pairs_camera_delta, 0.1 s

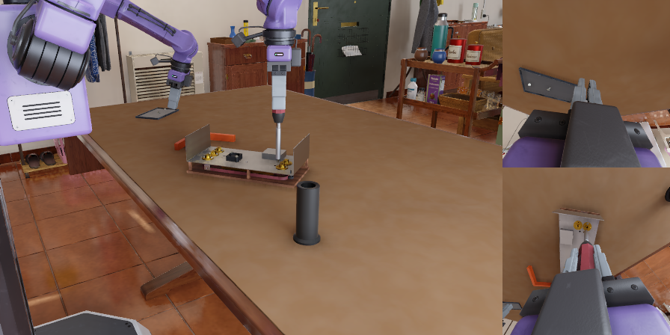R 60 -144 986, 1 94 35, -6 35 -93, 28. L -272 -218 1558, -25 90 36, -14 34 -93, 8. Base. Camera 1155, -2 -94 -35

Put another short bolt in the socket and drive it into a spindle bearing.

R: position x=-1 y=+4 z=+1 rotation rx=-0.2 ry=+0.3 rz=-0.2 grip=-28 | L: position x=-33 y=-8 z=+48 rotation rx=-2.2 ry=+20.5 rz=-1.9 grip=+1 | base forward=+0 left=+0 turn_left=+0.0
